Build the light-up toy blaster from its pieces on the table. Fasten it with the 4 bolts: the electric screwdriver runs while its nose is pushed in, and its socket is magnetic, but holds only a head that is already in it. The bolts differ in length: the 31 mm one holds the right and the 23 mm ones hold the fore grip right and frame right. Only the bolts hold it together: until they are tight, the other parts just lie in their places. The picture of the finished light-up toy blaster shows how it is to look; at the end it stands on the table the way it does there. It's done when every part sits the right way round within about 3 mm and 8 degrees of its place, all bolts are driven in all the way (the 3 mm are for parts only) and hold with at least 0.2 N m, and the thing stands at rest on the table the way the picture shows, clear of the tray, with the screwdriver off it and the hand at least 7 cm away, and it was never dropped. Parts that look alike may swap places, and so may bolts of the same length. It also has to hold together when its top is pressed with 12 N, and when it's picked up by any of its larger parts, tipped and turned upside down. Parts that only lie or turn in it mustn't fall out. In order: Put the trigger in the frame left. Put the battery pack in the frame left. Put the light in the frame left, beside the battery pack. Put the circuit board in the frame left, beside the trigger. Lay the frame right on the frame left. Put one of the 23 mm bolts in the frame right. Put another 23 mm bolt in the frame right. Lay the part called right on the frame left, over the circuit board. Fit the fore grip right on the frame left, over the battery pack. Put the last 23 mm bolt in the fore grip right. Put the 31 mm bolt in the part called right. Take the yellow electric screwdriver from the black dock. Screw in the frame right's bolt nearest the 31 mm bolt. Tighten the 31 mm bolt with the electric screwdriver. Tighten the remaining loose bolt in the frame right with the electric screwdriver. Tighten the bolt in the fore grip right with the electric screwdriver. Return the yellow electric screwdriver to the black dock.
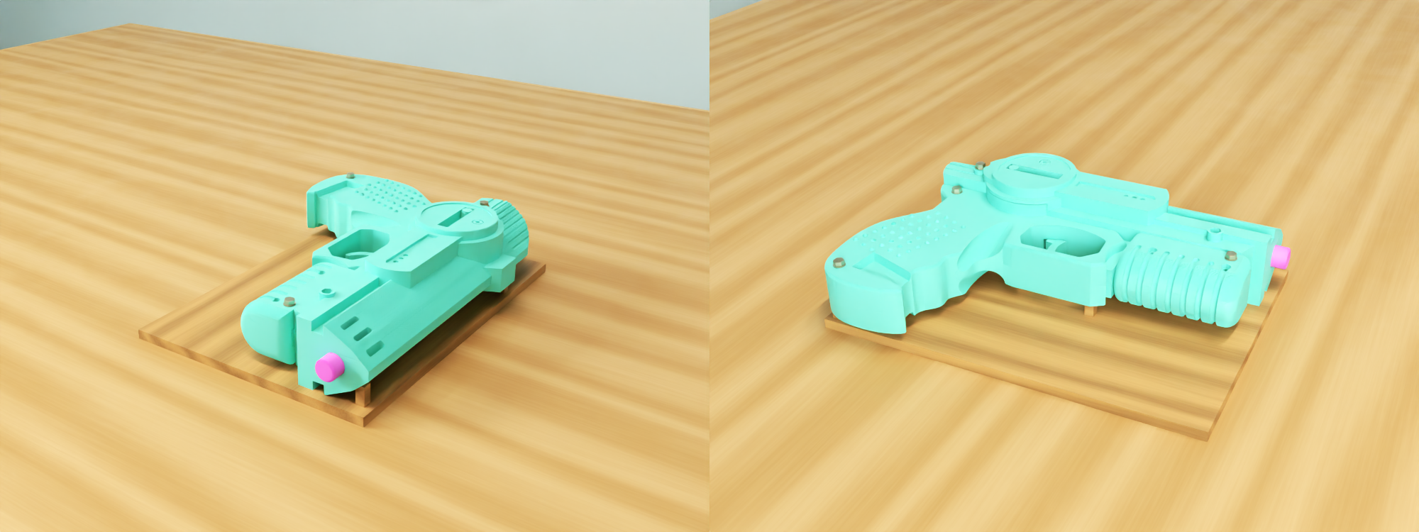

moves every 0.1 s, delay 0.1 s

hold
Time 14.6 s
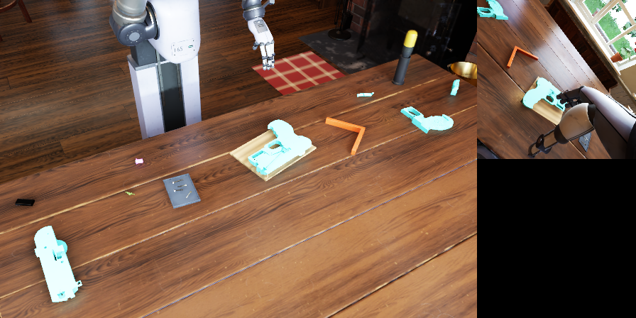C542 R522660550494599514549515414081t513490603i518589604m503589605r489590602e442584560

hold
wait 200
Ri499500500m500492500r500497501
Ri497500500m500471494r500480499
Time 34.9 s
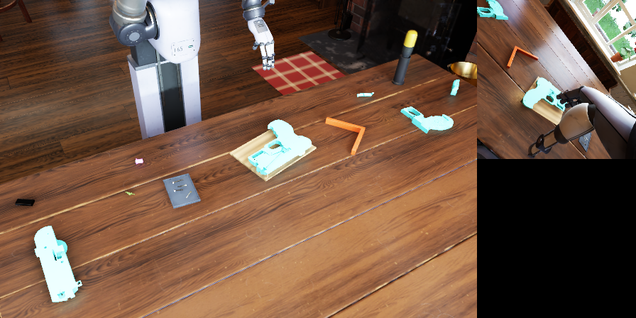C542 R522660550494599514549515414081t513490603i518589604m503589605r489590602e442584560

Ri496500500m501454476r501451484
Ri496500500m502459464r502450462
Rm502478468r502469458
hold
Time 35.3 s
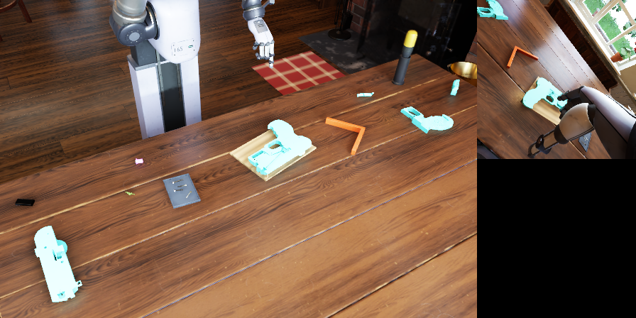C542 R522660550494599514549515414062t513490603i513589604m505539576r491536576e442584560

Rm500498493r500500488
Rm500500496r500501495
Rm500500497
hold
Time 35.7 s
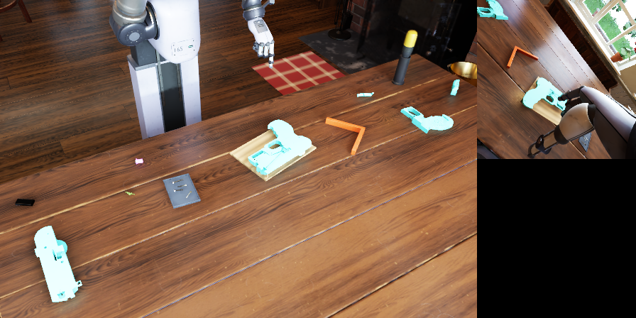C542 R522660550494599514549515414061t513489603i513589604m505536564r491534556e442584560

Rt500502500i500496501
R495497495t500508501i500489498e494500493
R488493487t500511497i500485490e486500483
R480488476t500513491i500486487e475501467
R473484466t500513487i501490490e468502464
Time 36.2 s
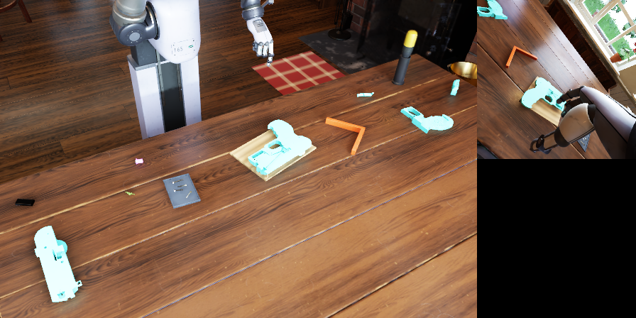C542 R521659549494599513549514414046t513497604i513576602m505536563r491534556e440584558

R468481459t500511490i501490496
R464479454t500511494i501490499
R463479455t501510498i501489500e456504478
R463479458t501512499i500495500
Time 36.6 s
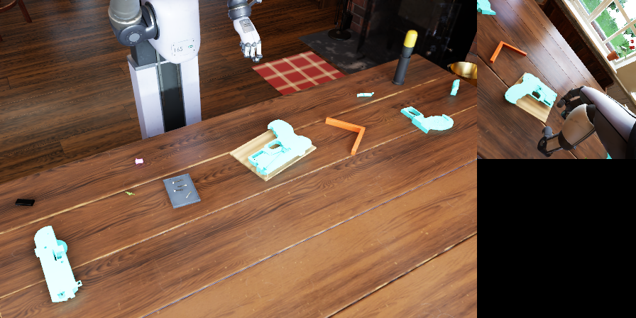C542 R510653535495599514549514414024t513513591i514562592m505536563r491534556e427584547

R467482465t501507500i500499500
R473485472t500501499i501495498m500500499r500500499
R483489482t501507497i503486494m500500497r500500497
Rt502515493i504481489
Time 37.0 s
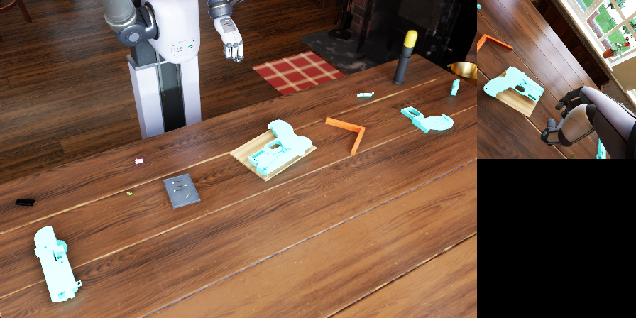C542 R498647521495599514549515414011t514522591i514556591m505536562r491534556e413586542

Rt502516493i503485492m500500497r500500498
Rt500496503i498510506m500500502r500500502
Rm500500502
hold
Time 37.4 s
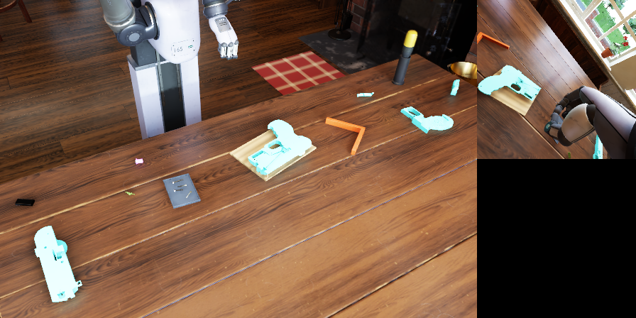C542 R496645519494599514549515414000t515532587i517543586m505536560r491534553e411586541

Rm500500501
hold
B500501500
B500506500
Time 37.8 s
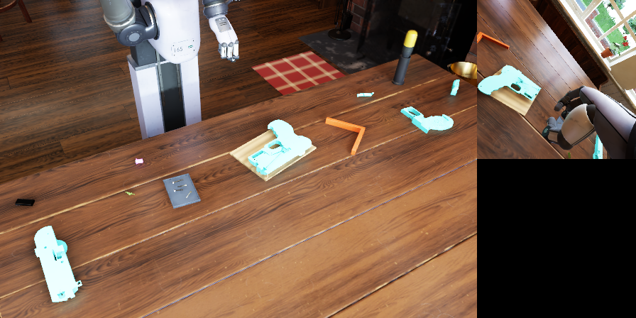C542 R496645519494599514549515414007t515525591i515554592m505536562r491534555e411586541

B499512500
B498519500
B497525501
B497531501
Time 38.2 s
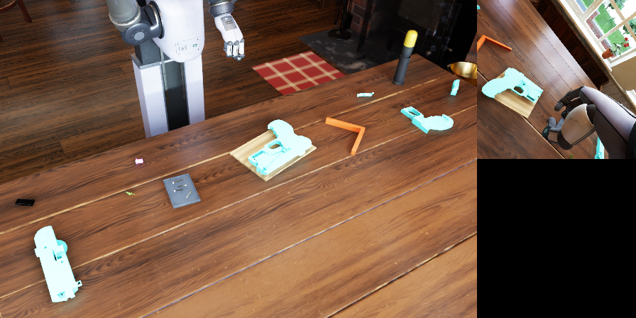C542 R501645522494599514549515414007t515525591i515554592m505536562r491534555e415586544

B497537500
B497542500
B496547501
B495552501
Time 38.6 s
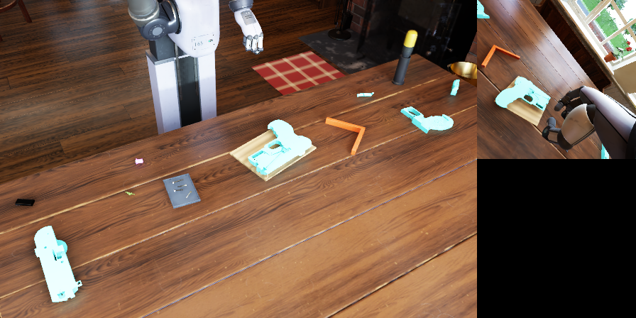C542 R515645532494599514549515414007t515525591i515554592m505536562r491534555e428586553

B495557501
B495561501
B495564501
B494567501
